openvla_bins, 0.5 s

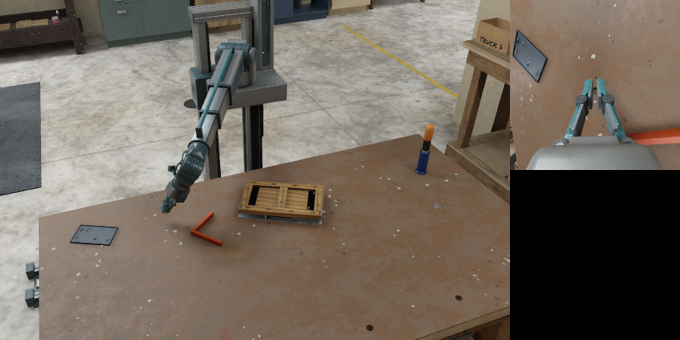R -331 142 1841, -49 66 57, 77 3 63, 6. Base. Camera 1209, -2 -83 -56

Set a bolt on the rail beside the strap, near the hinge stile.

214 114 137 150 64 132 15 128 128 128
